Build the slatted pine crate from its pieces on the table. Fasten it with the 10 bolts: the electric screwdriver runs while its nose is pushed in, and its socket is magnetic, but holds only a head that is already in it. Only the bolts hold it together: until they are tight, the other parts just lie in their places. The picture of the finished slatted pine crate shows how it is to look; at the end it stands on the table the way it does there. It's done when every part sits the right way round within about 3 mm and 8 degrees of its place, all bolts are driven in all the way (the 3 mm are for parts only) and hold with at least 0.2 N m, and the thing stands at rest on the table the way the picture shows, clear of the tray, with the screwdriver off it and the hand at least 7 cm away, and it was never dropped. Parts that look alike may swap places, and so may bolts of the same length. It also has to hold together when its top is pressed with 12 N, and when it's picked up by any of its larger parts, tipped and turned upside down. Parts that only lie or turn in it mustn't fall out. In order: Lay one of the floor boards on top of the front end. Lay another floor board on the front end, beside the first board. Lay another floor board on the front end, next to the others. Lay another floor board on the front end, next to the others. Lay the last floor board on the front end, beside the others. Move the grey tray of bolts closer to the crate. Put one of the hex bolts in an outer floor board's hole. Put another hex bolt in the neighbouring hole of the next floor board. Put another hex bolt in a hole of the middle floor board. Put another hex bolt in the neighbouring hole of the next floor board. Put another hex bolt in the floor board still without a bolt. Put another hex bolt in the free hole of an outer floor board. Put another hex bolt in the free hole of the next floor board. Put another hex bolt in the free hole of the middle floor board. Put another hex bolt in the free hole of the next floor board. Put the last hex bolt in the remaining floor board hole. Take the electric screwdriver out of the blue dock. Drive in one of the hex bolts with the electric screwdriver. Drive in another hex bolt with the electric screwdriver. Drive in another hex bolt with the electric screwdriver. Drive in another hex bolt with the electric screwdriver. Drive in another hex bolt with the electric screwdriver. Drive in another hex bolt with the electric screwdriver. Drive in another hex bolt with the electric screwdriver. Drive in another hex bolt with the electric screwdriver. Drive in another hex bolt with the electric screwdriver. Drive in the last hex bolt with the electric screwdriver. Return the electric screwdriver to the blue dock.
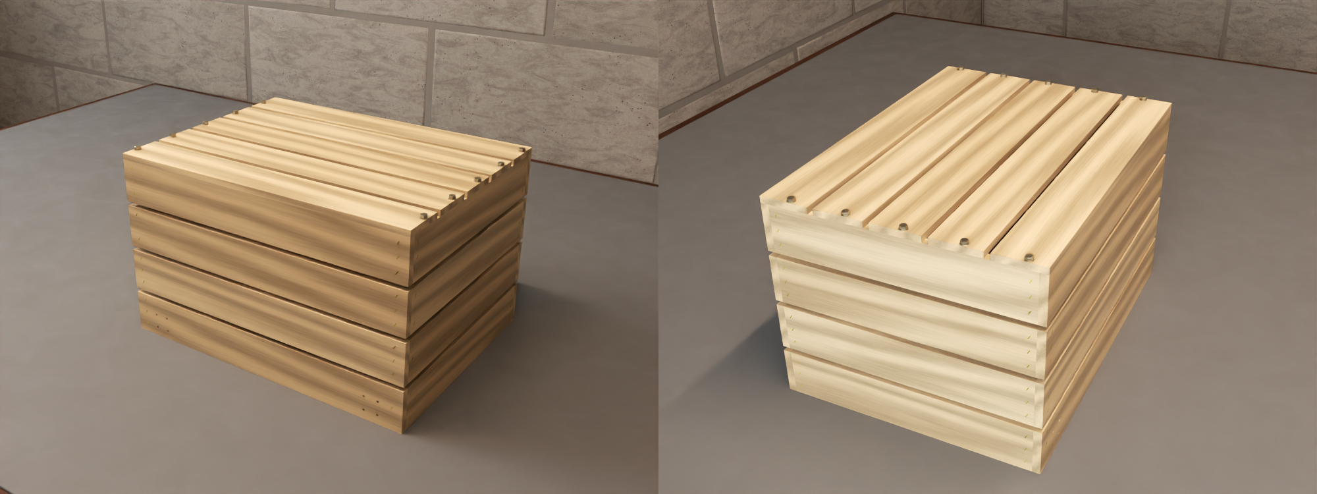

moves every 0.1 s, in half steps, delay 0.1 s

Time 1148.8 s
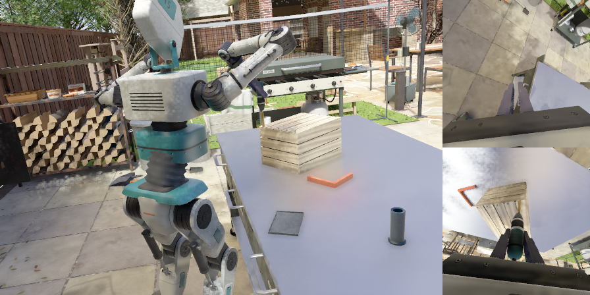C516 R535568671555581519466501594034e549508603 L415576763519587546574456551012e340556716

R500512500
hold
R500514500
hold
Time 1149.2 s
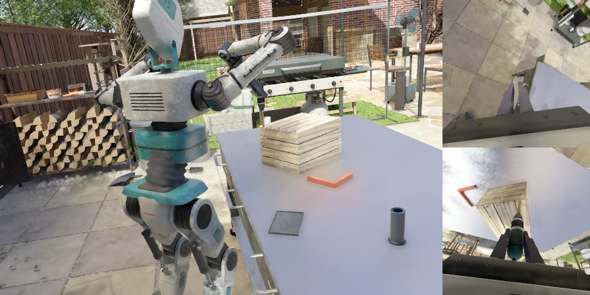C516 R535568671555581519466501594034e549508603 L415576763519587546574456551012e340556716

hold
R500512502
hold
R500512500
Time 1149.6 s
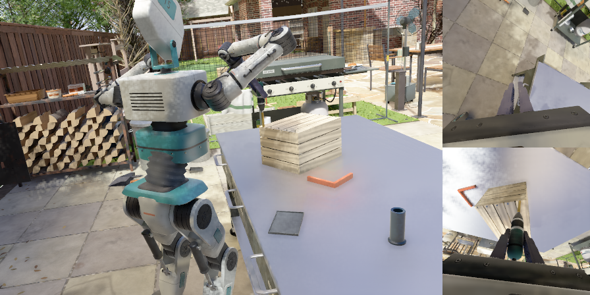C516 R535568671555581519465501594034e549508603 L415576763519586546574456551012e340556716

hold
hold
hold
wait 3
Re552652558
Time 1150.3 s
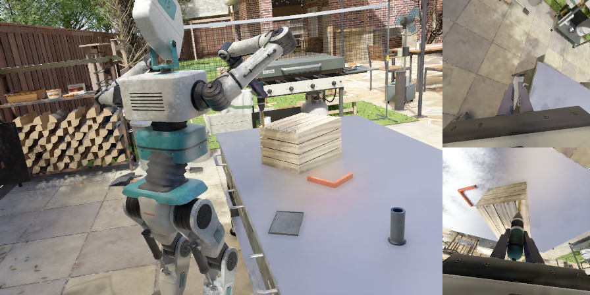C516 R535568671555581519466501594034e549508603 L415576763519586546574456551012e340556716

hold
hold
hold
hold
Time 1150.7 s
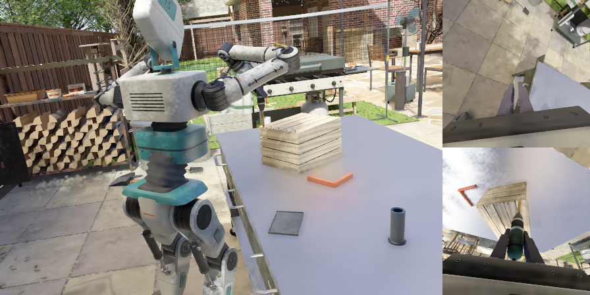C516 R535568671554582519466501594034e556526610 L415576763519587546574456551012e340557716

hold
hold
hold
hold
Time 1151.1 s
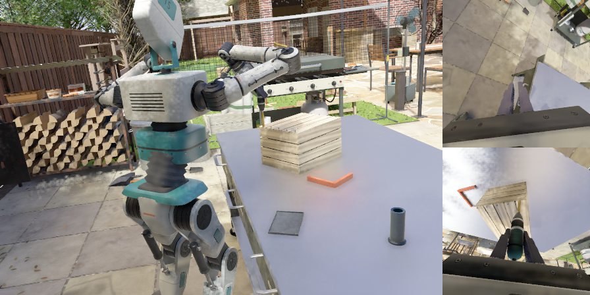C516 R535568671555582519466501594034e555526610 L415576763519586546574456551012e340557716

R500506500
R500496502
R500488502e499486494
R500482500
R503472495502502502500e497476486
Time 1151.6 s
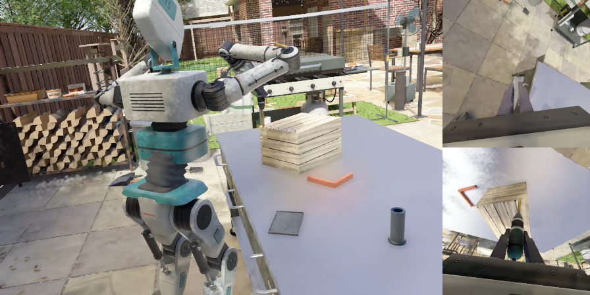C516 R535567671554582519466501594034e555525610 L415576763519587546574456551012e340557716

R509468486502506500500e496472480
R521474475500514500500e498474472
R533488462500520500500e501482461
R534496462500520500500e503488460
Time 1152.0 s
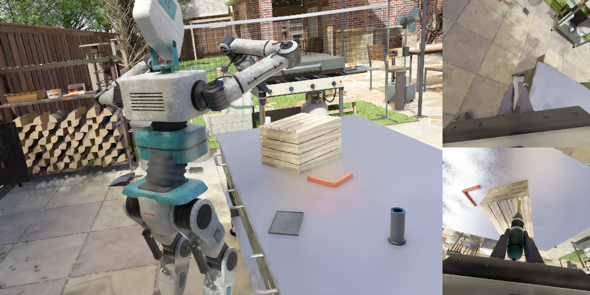C516 R539561667555582515473500596034e555519603 L415577763519587546574456551012e340557716

R526498468500516500500
R516498480500510500500e502494483
hold
hold
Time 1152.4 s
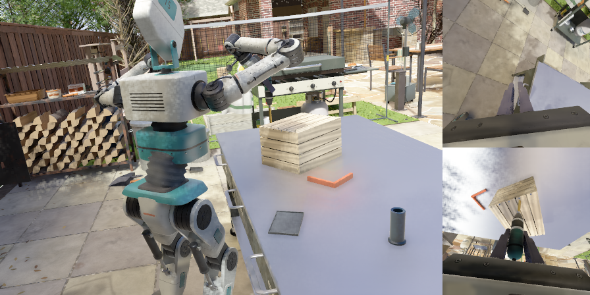C516 R544561662556582510482500598034e555518599 L415576763519587546574456551012e340556716

hold
hold
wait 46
R496502499500502500500
R491508498
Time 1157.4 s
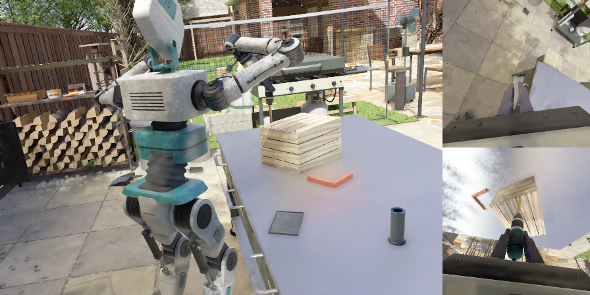C516 R544561662556582510483500598034e556518599 L415577763519587546574456551012e340556716

R494512499500500498500
R498512500
R500512500
R500512498
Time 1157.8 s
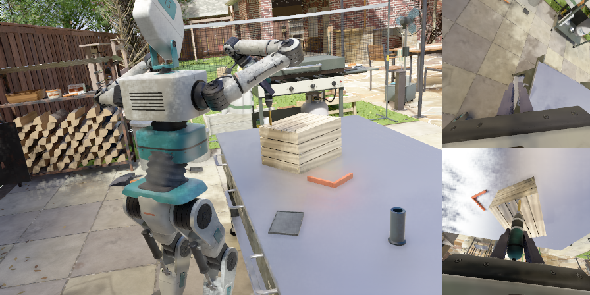C516 R543564661557582509483500599034e556519600 L415577763519587546574456551012e340556716

R498510498
R498510500
R498512500
R500514500
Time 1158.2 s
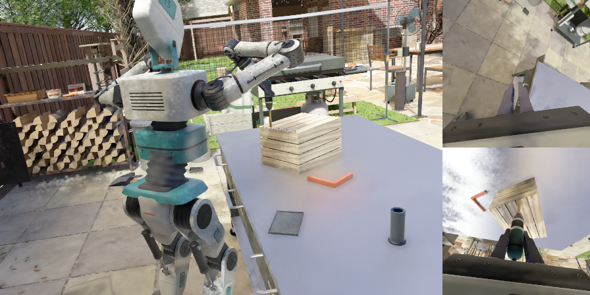C516 R543566661557581509483500599034e556520600 L415576763519587546574456551012e340556716

hold
R500510502498500502500
R500510502
hold
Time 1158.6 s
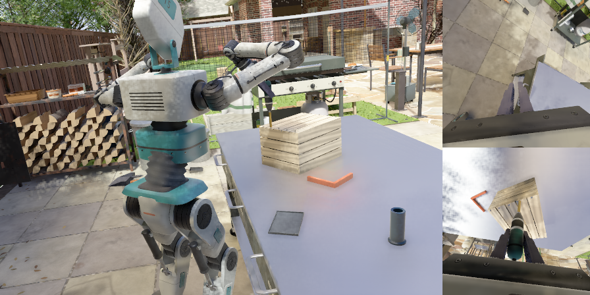C516 R543567661557582509483501599034e556520600 L415576763519587546574456551012e340556716

R500510500
R500512500
hold
hold
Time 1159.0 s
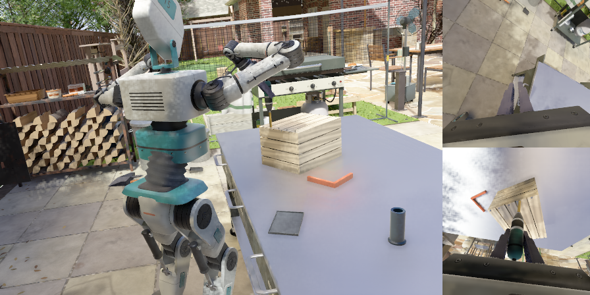C516 R543567661557581509483501599034e556520601 L415576763519587546574456551012e340556716

hold
hold
hold
hold
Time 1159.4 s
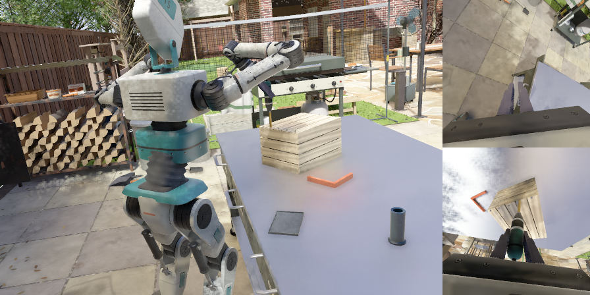C516 R543567661557581509483501599034e556520601 L415576763519587546574456551012e340556716

hold
R500512500
hold
hold
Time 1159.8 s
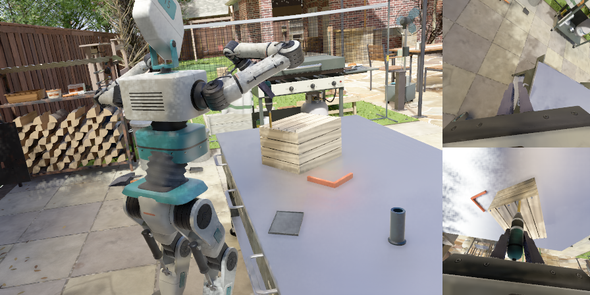C516 R543567661557581509483501599034e556520601 L415576763519586546574456551012e340556716

hold
hold
hold
R500512500
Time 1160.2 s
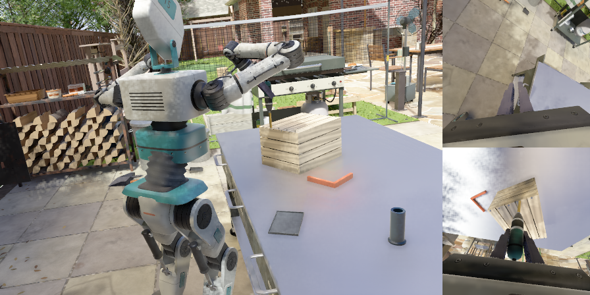C516 R543567661557581509483501599034e556520601 L415576763519587546574456551012e340556716

hold
hold
hold
hold
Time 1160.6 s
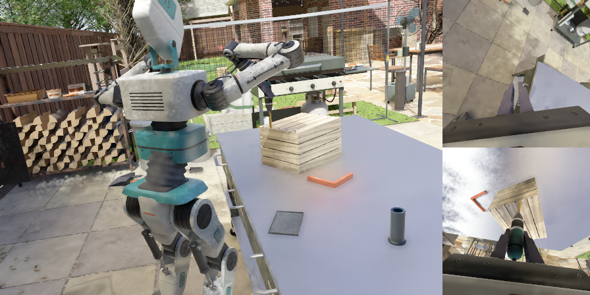C516 R543568661557581509483501599034e556520601 L415576763519587546574456551012e340556716

hold
R500512500
hold
hold
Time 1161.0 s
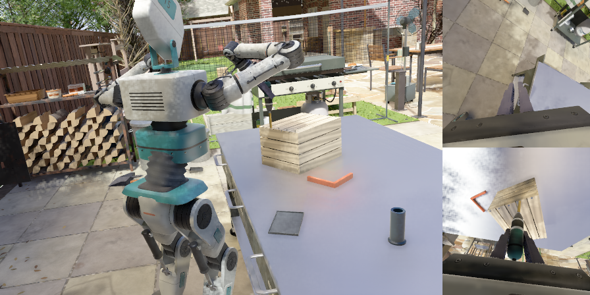C516 R543568661557581509483501599034e556520601 L415576763519587546574456551012e340556716

hold
hold
R500512500
hold
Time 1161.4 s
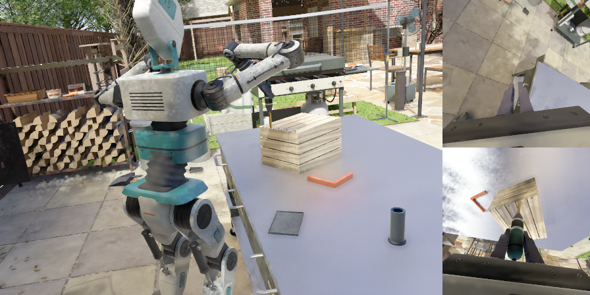C516 R543568661557581509483501599034e556521601 L415576763519587546574456551012e340556716

hold
hold
R500512500
hold
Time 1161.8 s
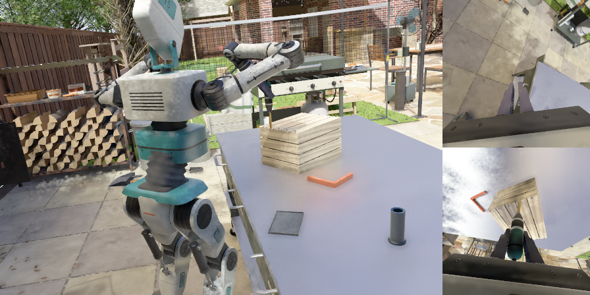C516 R543568661557581509483501599034e556521601 L415576763519587546574456551012e340556716

hold
hold
hold
hold
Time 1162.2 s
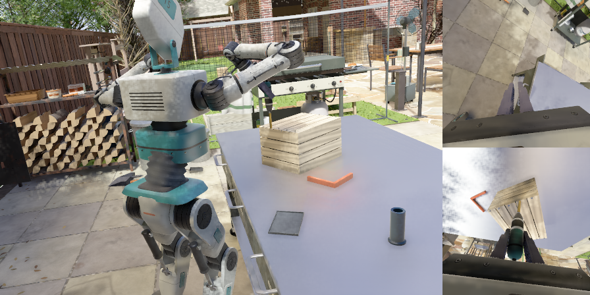C516 R543568661557581509483501599034e556521601 L415576763519587546574456551012e340556716

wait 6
Re507524505
hold
hold
hold
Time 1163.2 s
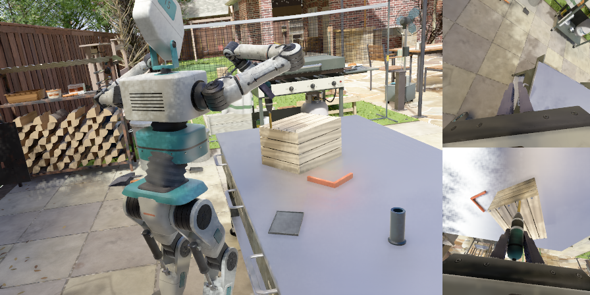C516 R543568661557581509483501599034e557523602 L415576763519586546574456551012e340557716

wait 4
R500510500
R500500500
R500490500e496488493
R500484500
R502476498500502502500e495480489
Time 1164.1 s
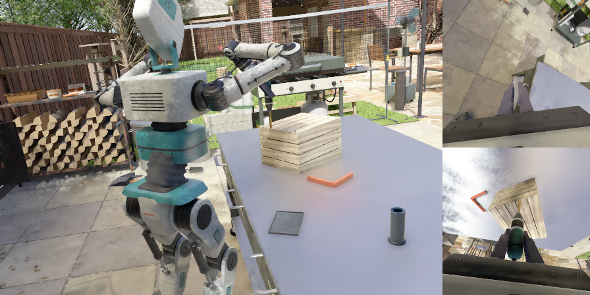C516 R543567661557582509483501599034e556522601 L415577763519587546574456551012e340557716

R510468488500506500500e494472481
R520472477500510500500e496474472
R529484465500518500500e498484464
R534494460500520500500e500490461
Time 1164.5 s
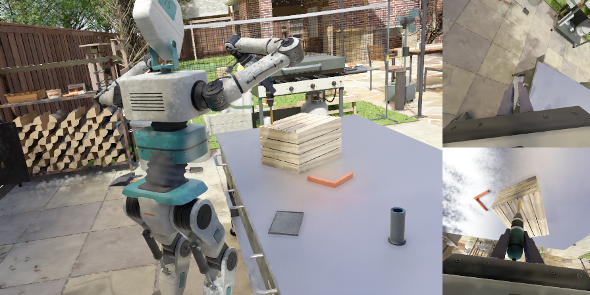C516 R546561658556582506489501599034e555516595 L415576763519587546574456551012e340556716

R528498467500516500500
R518498478500512500500e500496480
R508500490
hold
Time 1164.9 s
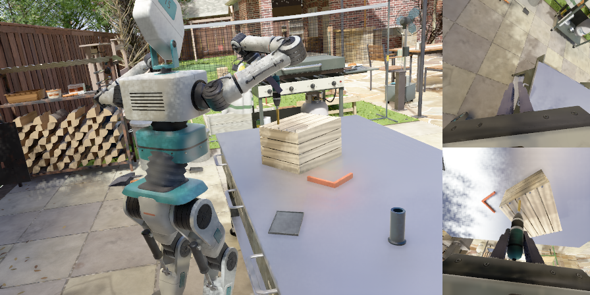C516 R551561651556583499500501600034e555516590 L415577763519587546574456551012e340557716

hold
hold
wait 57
R498500498
R493504497500500498500
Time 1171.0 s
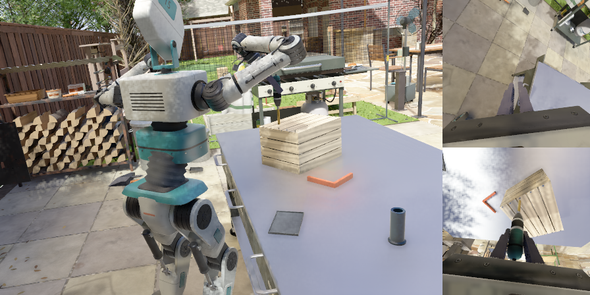C516 R551561652556583499500501600034e555516590 L415577763519587546574456551012e340557716

R491510498
R496510499500500498500
R498510500
R498512500
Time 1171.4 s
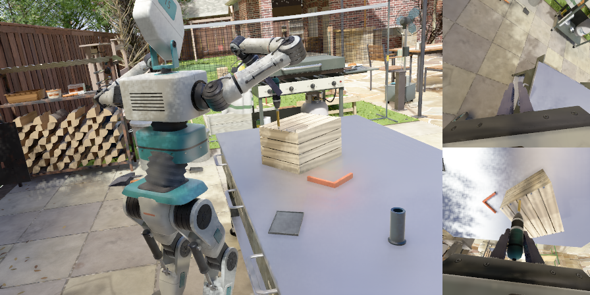C516 R550564651558582499500501600034e555516591 L415577763519587546574456551012e340557716

R500512500
R500510500
R500512498
R500514500
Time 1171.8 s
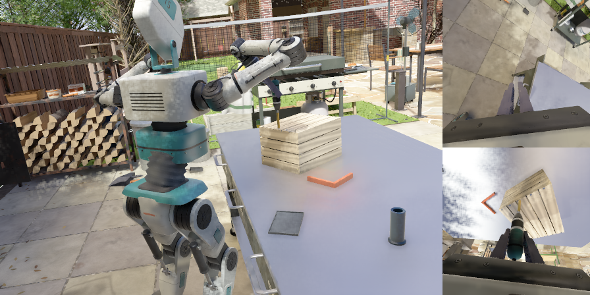C516 R550566651558581499500500600034e556517591 L415576763519587546574456551012e340557716

hold
hold
hold
R502510500
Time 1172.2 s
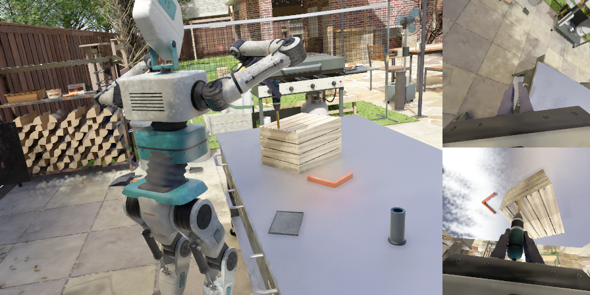C516 R550566651558581499500501600034e556517591 L415577763519587546574456551012e340557716

R502512500
hold
hold
R500510500
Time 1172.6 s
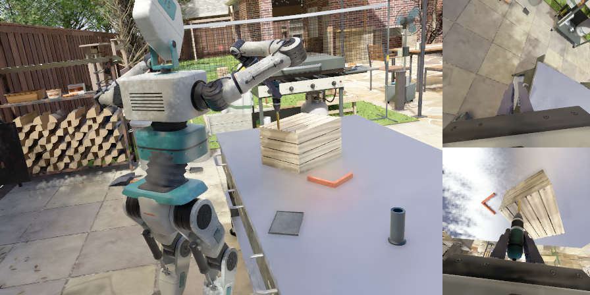C516 R550567651558582499500501600034e556518591 L415577763519587546574456551012e340557716

hold
R502510500
R502510500
R502512500
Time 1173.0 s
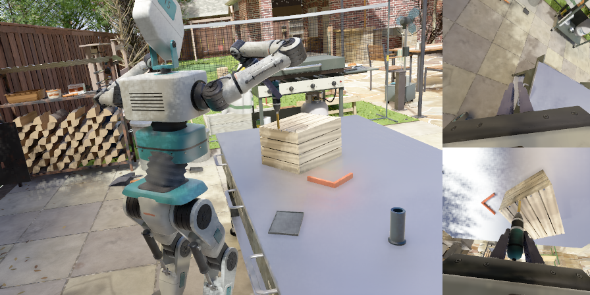C516 R550567651558582499500501600034e556518591 L415576763519587546574456551012e340557716

hold
hold
hold
hold
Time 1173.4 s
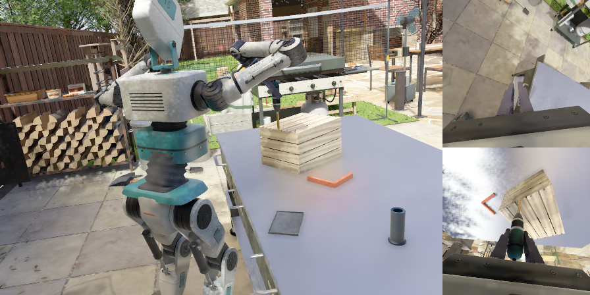C516 R550567651558582499500501600034e556518591 L415576763519586546574456551012e340557716

hold
R502512500
hold
hold
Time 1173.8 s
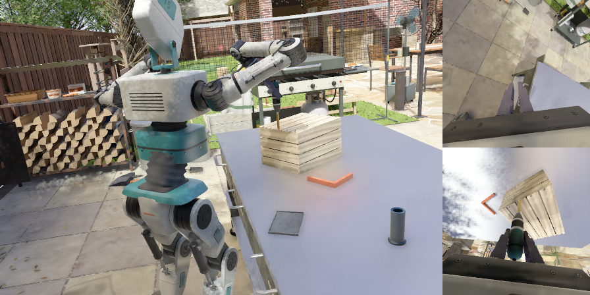C516 R550567651558582499500501600034e556518591 L415576763519587546574456551012e340557716

hold
hold
R502512500
hold
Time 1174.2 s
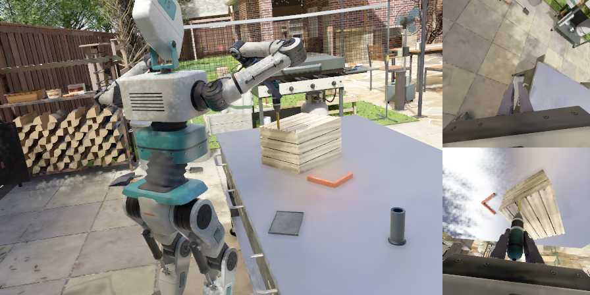C516 R550568651558582499500501600034e556518591 L415576763519587546574456551012e340557716

hold
hold
hold
hold
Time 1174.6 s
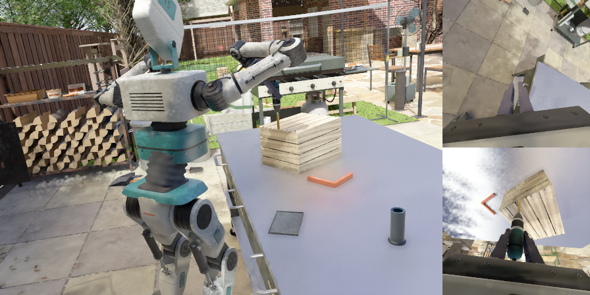C516 R550568651558582499500501600034e556518591 L415576763519587546574456551012e340557716

R502512500
hold
hold
hold
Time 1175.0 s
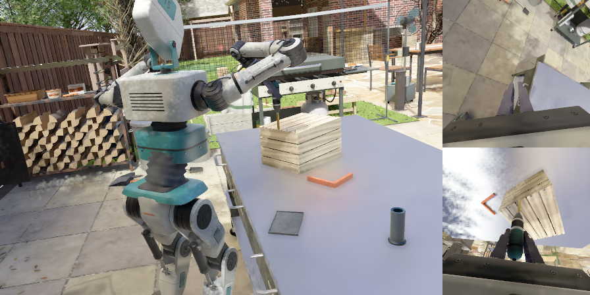C516 R550568651558582499500501600034e556518591 L415576763519586546574456551012e340557716

hold
hold
R502512500
hold
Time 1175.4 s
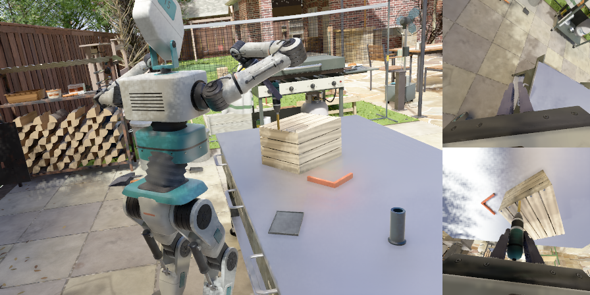C516 R550568651558582499500501600034e556518591 L415576763519587546574456551012e340557716

hold
hold
hold
hold
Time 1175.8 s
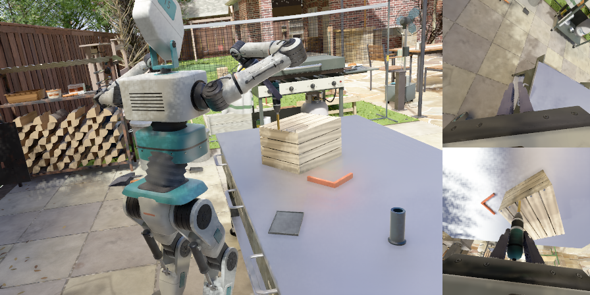C516 R550568651558582499500501600034e556518591 L415576763519586546574456551012e340557716

hold
hold
hold
hold
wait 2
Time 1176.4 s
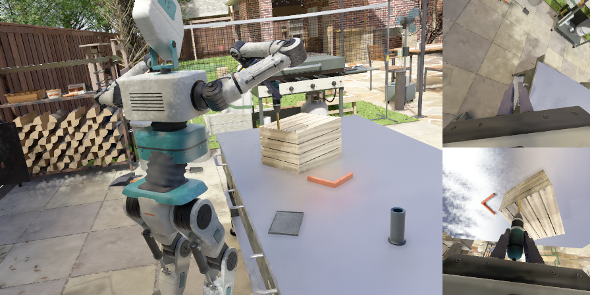C516 R550568651558582499500501600034e556518591 L415576763519586546574456551012e340557716

hold
Re510524506
hold
hold
hold
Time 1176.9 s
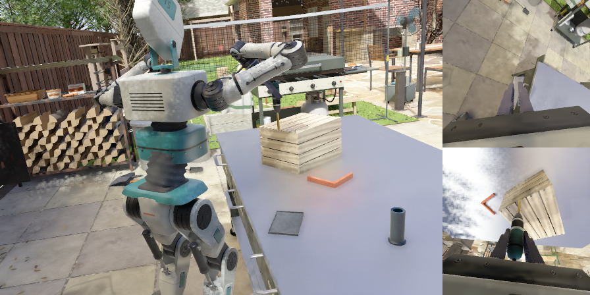C516 R550568651558582499500501600034e557521592 L415576763519586546574456551012e340557716

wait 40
R500506500
R500496500e497492495
R502486500
R500480500e494482493
R505472493500496500500e494478481
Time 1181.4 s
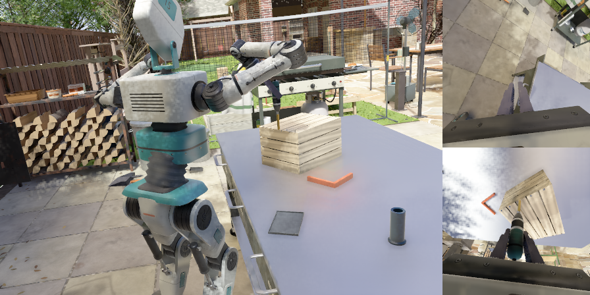C516 R550566652557582499500501600034e556518591 L415577763519587546574457551012e341557716

R513470485500492498500e495484460
R525480474500486500500e499498439
R532490468500482500500e501512424
R530496469500482500500
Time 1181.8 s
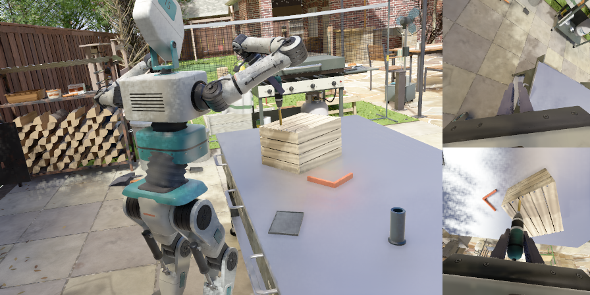C516 R554561647557582504492501600034e556518579 L415576763519587546574456551012e340557716

R521498475500486500500
R513498485500492500500
hold
hold
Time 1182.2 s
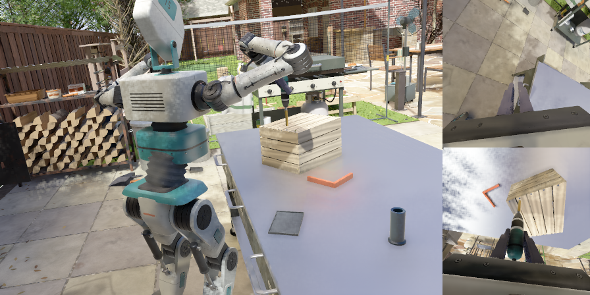C516 R559561643556582509483501599034e556523572 L415576763519587546574456551012e340557716

hold
hold
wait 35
R498500498
R493506497
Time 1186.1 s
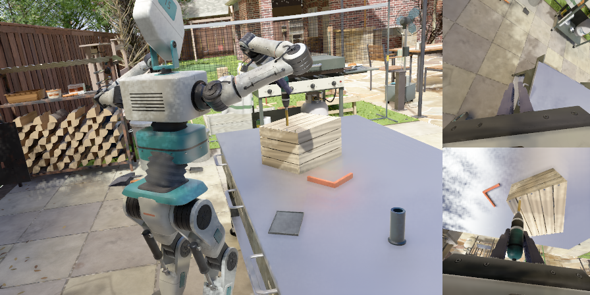C516 R559561643557582509483501599034e556523572 L415576763519587546574456551012e340557716

R491510498
R496510499
R498510500
R498510500
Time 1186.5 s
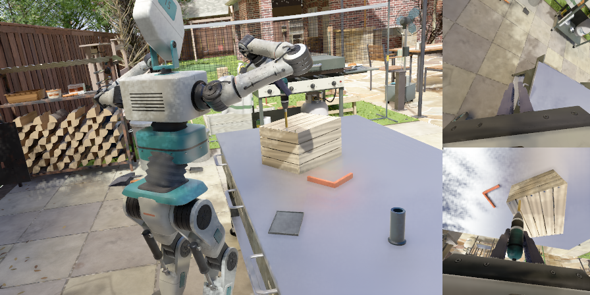C516 R558563642557582509483501599034e556523572 L415577763519587546574456551012e340557716

R498510500
R500512500
R500512500
R500512500
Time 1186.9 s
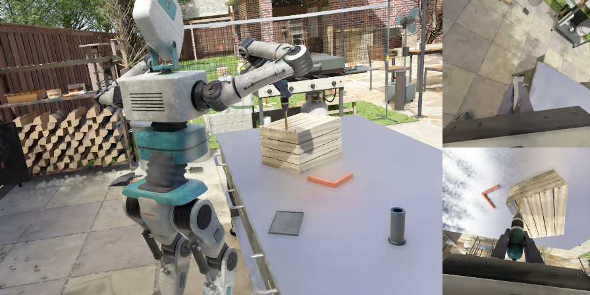C516 R557566642557582509483500599034e557524572 L415576763519587546574456551012e340557716

hold
hold
R500508500
R500510500
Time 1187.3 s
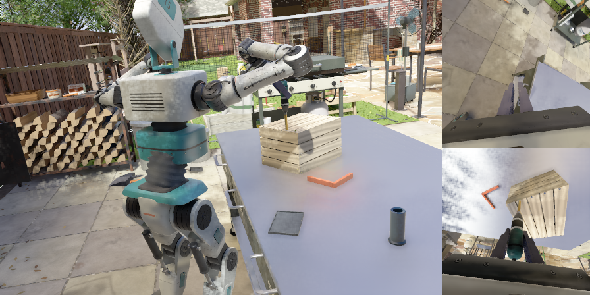C516 R557566643557582509483501599034e557524572 L415577763519587546574456551012e340557716

hold
R500510500
hold
hold
